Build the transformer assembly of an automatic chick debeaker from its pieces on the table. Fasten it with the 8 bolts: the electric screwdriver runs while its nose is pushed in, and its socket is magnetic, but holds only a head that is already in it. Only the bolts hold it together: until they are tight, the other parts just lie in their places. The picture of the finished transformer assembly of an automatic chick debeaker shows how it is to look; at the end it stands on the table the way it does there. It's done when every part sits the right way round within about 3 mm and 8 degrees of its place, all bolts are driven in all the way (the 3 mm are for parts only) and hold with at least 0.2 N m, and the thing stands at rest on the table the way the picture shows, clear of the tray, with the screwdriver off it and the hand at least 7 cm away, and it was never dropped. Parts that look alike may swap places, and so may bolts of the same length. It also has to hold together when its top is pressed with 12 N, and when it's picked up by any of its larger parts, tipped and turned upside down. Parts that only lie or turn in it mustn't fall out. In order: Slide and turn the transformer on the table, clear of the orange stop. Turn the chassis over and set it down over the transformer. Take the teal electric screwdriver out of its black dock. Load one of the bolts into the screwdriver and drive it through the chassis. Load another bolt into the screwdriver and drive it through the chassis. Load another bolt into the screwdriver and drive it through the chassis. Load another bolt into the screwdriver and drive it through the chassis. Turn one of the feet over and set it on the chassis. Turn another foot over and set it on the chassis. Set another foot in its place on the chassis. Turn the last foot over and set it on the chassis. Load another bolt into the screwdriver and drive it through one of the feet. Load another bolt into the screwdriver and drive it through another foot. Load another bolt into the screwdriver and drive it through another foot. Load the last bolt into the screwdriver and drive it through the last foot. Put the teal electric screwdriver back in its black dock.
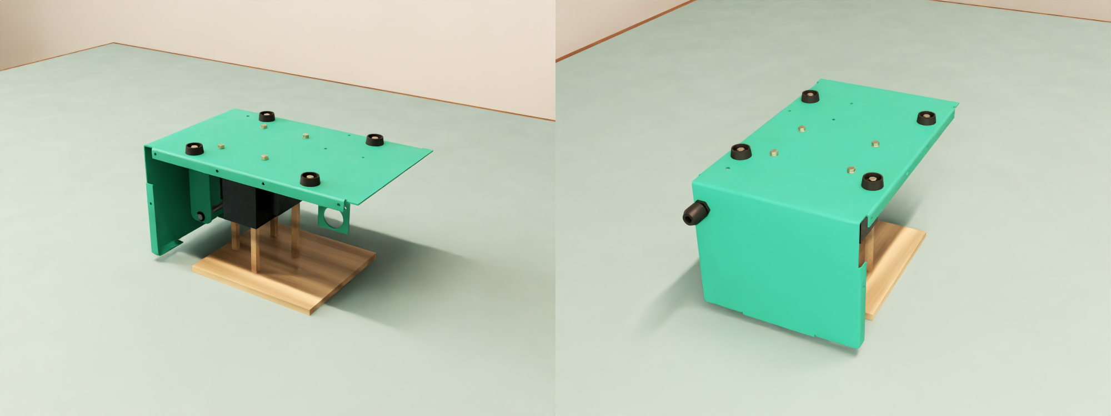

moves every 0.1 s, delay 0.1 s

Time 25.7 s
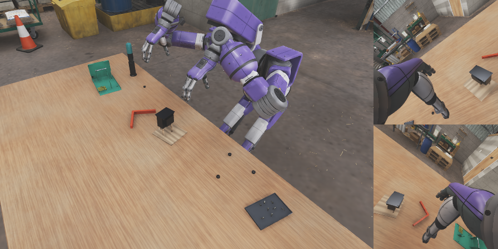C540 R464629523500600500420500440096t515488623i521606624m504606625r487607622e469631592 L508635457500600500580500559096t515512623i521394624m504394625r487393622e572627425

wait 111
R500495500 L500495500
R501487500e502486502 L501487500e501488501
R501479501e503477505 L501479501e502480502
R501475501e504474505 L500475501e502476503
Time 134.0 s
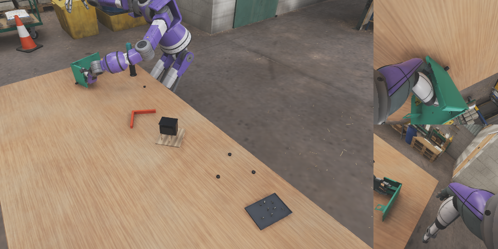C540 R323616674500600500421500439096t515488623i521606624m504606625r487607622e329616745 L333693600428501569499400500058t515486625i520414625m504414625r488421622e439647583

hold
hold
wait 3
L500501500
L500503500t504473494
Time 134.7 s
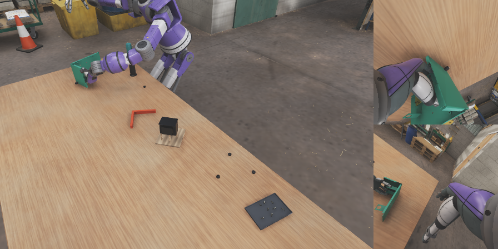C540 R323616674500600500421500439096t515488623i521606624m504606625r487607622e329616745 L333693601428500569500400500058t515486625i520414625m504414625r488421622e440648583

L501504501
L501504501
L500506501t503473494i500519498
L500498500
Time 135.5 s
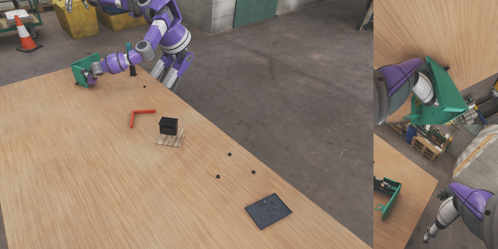C540 R323616674500600500421500439096t515488623i521606624m504606625r487607622e329616745 L333694600428500569500400500058t516487624i521415625m504414625r488421622e439648583

Lm500513498
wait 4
Lt502473494
hold
hold
hold
Lt502473495
hold
Lt502474495i500518498
L500500501500500500500t501487499i500509500m500506500
L500499501t500499500i499500500m500500501
Lt500501500i500499500m500499500r500499500
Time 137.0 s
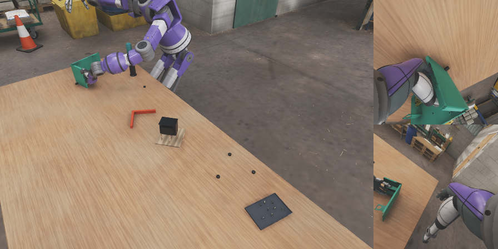C540 R323616674500600500421500439096t515488623i521606624m504606625r487607622e329616745 L333694600428500569500400500058t516487624i521415625m504414625r488421622e440648583

L501499501t500501500i500498500m500498500r500498500
L501499501t500502500i500499500m500498499r500497500
Lt500503500i500498500m500498500r500496500
Lt500511500i500492500m500492500r500487500
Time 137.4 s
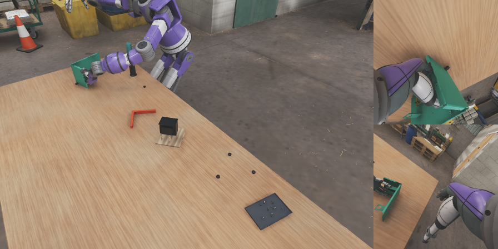C540 R323616674500600500421500439096t515488623i521606624m504606625r487607622e329616745 L334694601428500569500400500063t516489624i521411625m504411625r488420622e440648583

Lt500513500i500487500m500488500r500485500
Lt499510500m500492500
Li500498500m500498500
Li500505500m500503500
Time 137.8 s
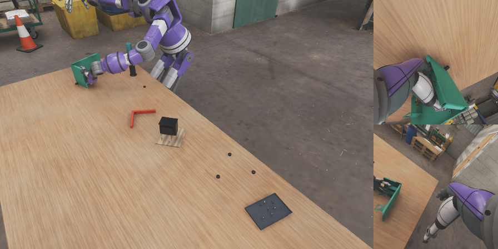C540 R323616674500600500421500439096t515488623i521606624m504606625r487607622e329616745 L334694601428500569500400500087t515501625i521398625m504400625r488405622e440648583

Lm500504500
Li500503500
hold
Li500501500
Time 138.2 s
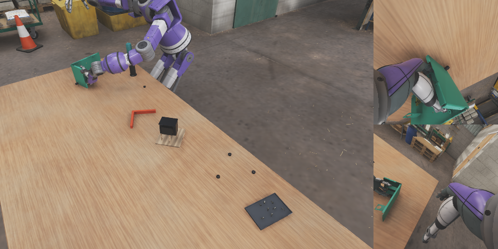C540 R323616674500600500421500439096t515488623i521606624m504606625r487607622e329616745 L334694601428500569500400500084t515503625i521403626m504404625r488404622e440648583

L506500496500498500500
L513500491500495500500t500499500m500501500r500501500
L520497487499493499500t500496500i500501500
L523492485498492497500t501488501i500506501m500504500r500505500
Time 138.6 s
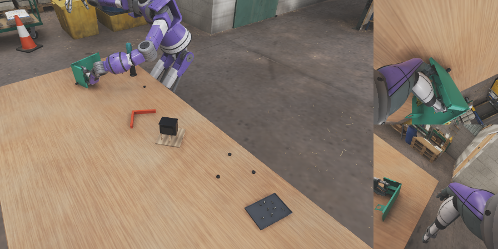C540 R323616674500600500421500439096t515488623i521606624m504606625r487607622e329616745 L337694598424500565500400500083t515502625i521404626m504405625r488404622e444648582

L517479488495494494500t501475500i500513501m500508500
L508466495492498490500t501469498i500518500m500511499r500505500
L500462503490500486500t502466494i500520499m500513499r500504500e491456492
L494464510488500483500t499511499i500499499m500503500r500506500
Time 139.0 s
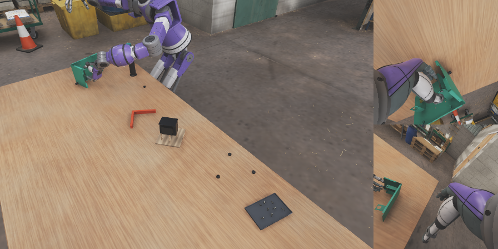C540 R323616674500600500421500439096t515488623i521606624m504606625r487607622e329616745 L343684594421515559488401509043t516475624i521420626m504414625r488409622e452638577

L490471516486500481500
L487475520485501479500t499516502i500499500m500505501r500512500
L485478521485501479500t500507500i500499499m500502500r500504500
L484479521485500479500t500499500i500501500r500501500
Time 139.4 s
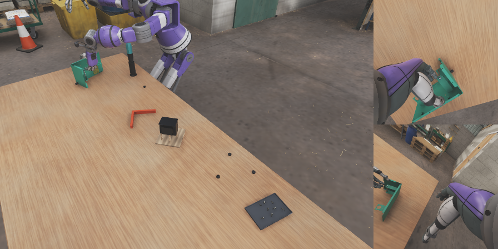C540 R323616674500600500421500439096t515488623i521606624m504606625r487607622e329616745 L339673601430548552461412529051t515486624i521420626m504419626r488419622e440620578

L484479522485500479500i500499500m500501500r500500499
L483479524485500479500t500498500i500502500r500502500e446470538
Re500500500 L483486522485500480500t500495500i500503500r500503500
L482493519485500480500t501487498i500508499m500503499e448488552
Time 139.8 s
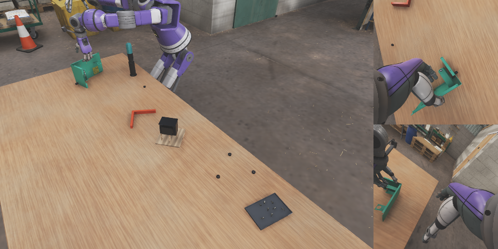C540 R323616674500600500421500439096t515488623i521606624m504606625r487607622e329616746 L334666608446574540440433544051t515486624i521420625m504420625r488419621e418607590

L483501516486500480500t500501500i500501500m500501500
L481500514487500483500t500504500i500499500
L486505512490500487500e465520553
Re500500500 L494503506495500494500
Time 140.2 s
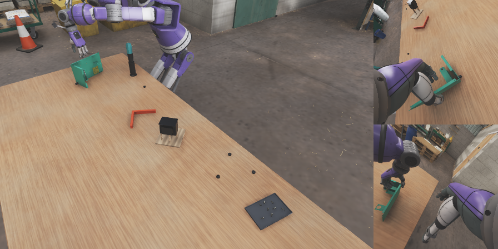C540 R323616674500600500421500439096t515488623i521606624m504606625r487607622e329616745 L327665615472594521425466556046t515483624i521423625m504422625r488421622e397606614

L499501502
hold
hold
hold
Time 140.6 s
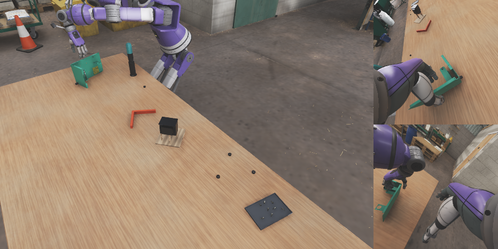C540 R324616674500600500421500439096t515488623i521606624m504606625r487607622e329616745 L326666616475595518424469557048t515485624i521422625m504422625r488421622e393609622

hold
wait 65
Lt500499500m500501500r500501500
L500507500t500497500i500501500r500502500e499508499
Re500500500 L500518501t500491500i500504500m500503500
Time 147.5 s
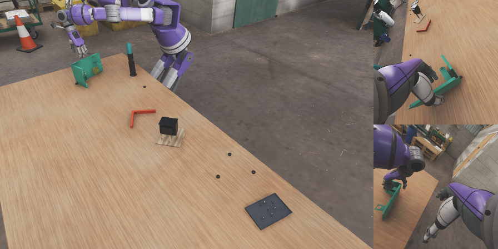C540 R323616674500600500421500439096t515488623i521606624m504606625r487607622e329616745 L326666616475595518424469557047t515484624i521422625m504422625r488422622e393609621

L500525501500499500500t501487498i500508499m500504499e499520498
Re501498501 L499526500t501485498i500509499m500505499
L500527500t500506501i500498500m500499500
L500523501e499517499
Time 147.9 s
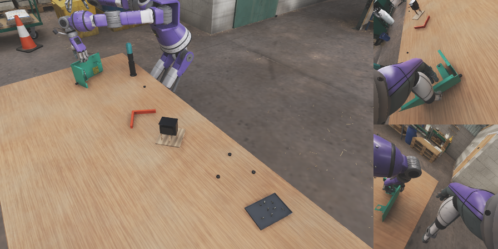C540 R323616674500600500421500439096t515488623i521606624m504606625r487607622e329615746 L326677616475595518423469556027t516471623i521430624m504427625r488423622e393616621

L500513500
hold
hold
hold
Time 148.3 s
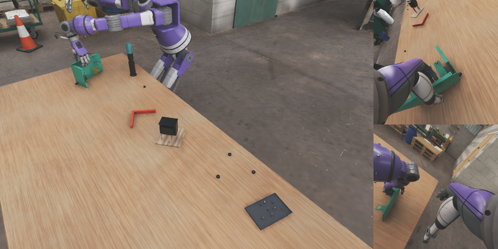C540 R323616674500600500421500439096t515488623i521606624m504606625r487607622e329617745 L326682616475595518423469556044t515483625i521424625m504424625r488423622e392621621

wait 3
Lt500497500i500501500m500501500r500502500
Lt500494500i500504500m500505500r500505500
Lr500505500
Lt500494500i500504500m500505500r500506500
Lt500495500i500504500m500505500r500506500
Lt500495500i500504500m500505500r500506500
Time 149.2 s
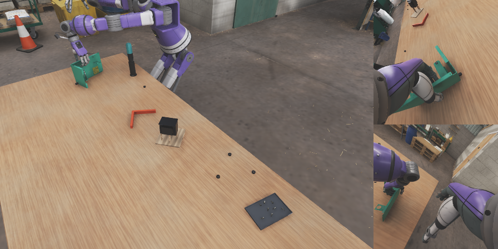C540 R323616674500600500421500439096t515488623i521606624m504606625r487607622e329617745 L326682616475595518423469556034t515477625i521428625m504429625r488428622e392621620

Lt499495500i500504500m500505500r500506500
Lt499495499i500504500m500505500r500506500
Lt500495499i500504500m500505500r500506500
Lt500496500i500504500m500505500r500506500
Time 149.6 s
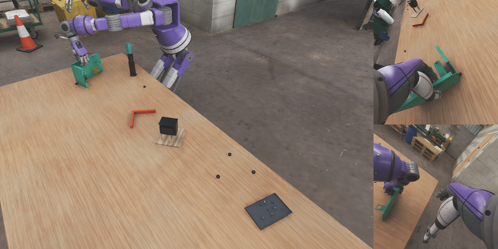C540 R323616674500600500421500439096t515488623i521606624m504606625r487607622e329617745 L326682616475595518423469556022t515471625i521433625m504435625r488436622e392621620

Li500504500m500505500r500506500
Lt500497500i500504500m500505500r500506500
Lt500496500i500504500m500505500r500506500
Lt500495500i500504500m500505500r500506500
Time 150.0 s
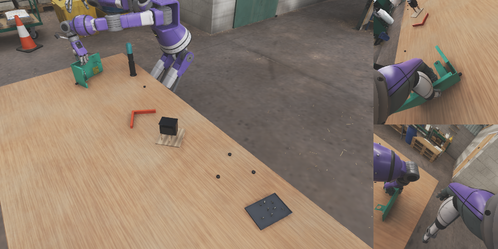C540 R323616674500600500421500439096t515488623i521606624m504606625r487607622e329617745 L326682616475595518423469556013t515467624i521438625m504441625r488443622e392621620

Lt500496500i500504500m500505500
Lt500495500i500504500m500505500r500501499
Lt500495500i500504500m500504500
Lt500497500i500505500m500501499
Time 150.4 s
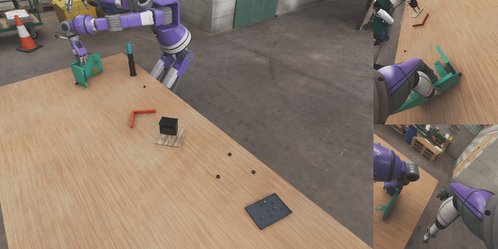C540 R323616674500600500421500439096t515488623i521606624m504606625r487607622e329617745 L326682616475595518423469556003t515462625i521443625m504446626r488448622e393621620

Lt500500499i500505500m500500499
Lt500499499m500502499
Lt501485495i500506498m500507498r500502499
Lt503469486i499513493m501511495r500504498
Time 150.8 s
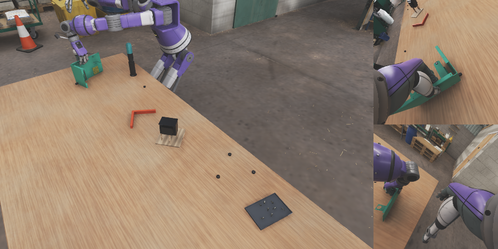C540 R323616674500600500421500439096t515488623i521606624m504606625r487607622e329617745 L326682616475595518423469556000t515462624i521447626m504446626r488447622e392621620

Lt506458476i498521488m501514492r501505498
Lt506460477
Lr501505498
Lt505462477i498520489
hold
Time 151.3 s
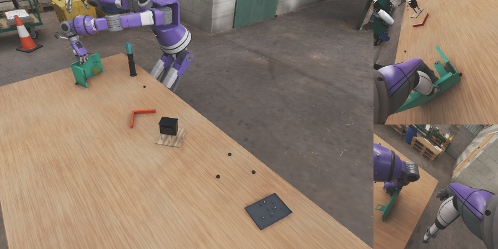C540 R323616674500600500421500439096t515488623i521606624m504606625r487607622e329617745 L326682616475595518423470556000t516458624i522448625m505447626r488448621e392621621

hold
Lm500515492
hold
hold
hold
hold
Lr501505498
hold
hold
hold
hold
hold
hold
hold
Lr501506497
hold
hold
Lr500505498
hold
hold
Lr501506497
Lt506462478
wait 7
L499498500
L499491500
L499482500501499501500
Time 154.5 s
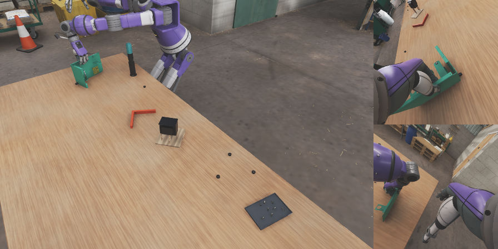C540 R323616674500600500421500439096t515488623i521606624m504606625r487607622e329617745 L326681616476595518423470556000t515458624i521448625m505447626r487448621e392621621

L499474499504500505500t505463478
L499471497506500508500i499522488
L498476494508500511500i499523488r501502499
L498484495509500512500
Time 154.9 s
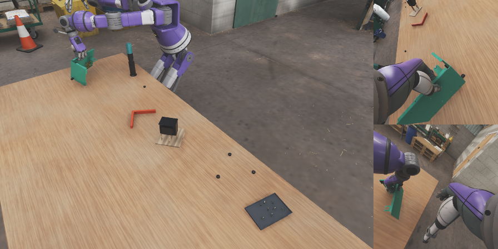C540 R323616674500600500421500439096t515488623i521606624m504606625r487607622e329617745 L325672616469593522425462555000t516456624i520445625m505448626r488451619e395616615

L499488496510500513500t504465479i499524488r500501500
L501490497510500513500
L502491498510500513500i499524487
L502492498510500513500r500502499
